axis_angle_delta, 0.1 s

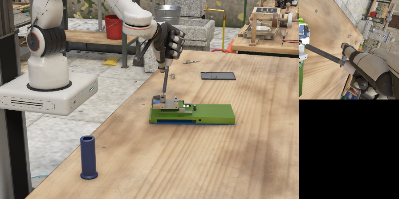R 596 36 957, 79 41 -45, -53 83 -18, 0, tips 93 135 113, 31 50 92, 8 50 79, -17 49 74, -40 56 85. Base. Camera 948 -1615 1415, -27 90 -34, 96 29 0

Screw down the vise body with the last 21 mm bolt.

position: 0.0 -0.1 -0.2; rotation: -0.44 0.90 -0.05 0.4; thumb: -0.2 0.1 0.0; index: 0.0 0.1 -0.3; middle: 0.0 0.3 0.0; ring: -0.1 0.1 -0.2; little: 0.0 0.1 -0.1
base: 0.0 0.0 0.0
